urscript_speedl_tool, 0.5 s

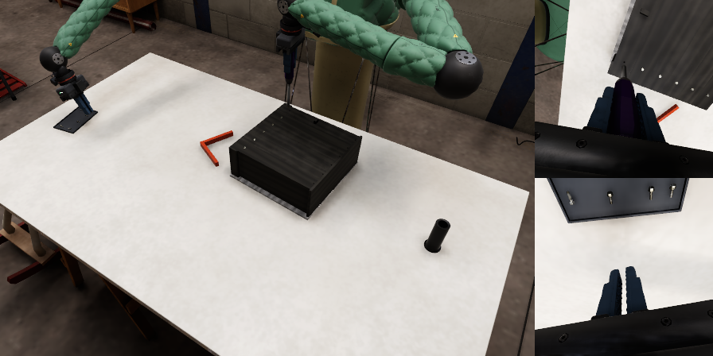R -682 923 1267, 34 93 -17, 27 8 96, 8. L 71 696 1191, 0 100 0, -48 0 -88, 27. Base. Camera 1758, 0 71 70, 100 0 0

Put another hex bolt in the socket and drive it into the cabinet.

speedl(in_tool([0.117, -0.005, 0.021, -0.03, 0.05, 0.26]), a=5) # right
rq_move(235) # right
speedl(in_tool([0.000, 0.000, 0.000, 0.00, 0.00, 0.00]), a=5) # left
rq_move(214) # left
set_base([0.000, 0.000, 0.000])
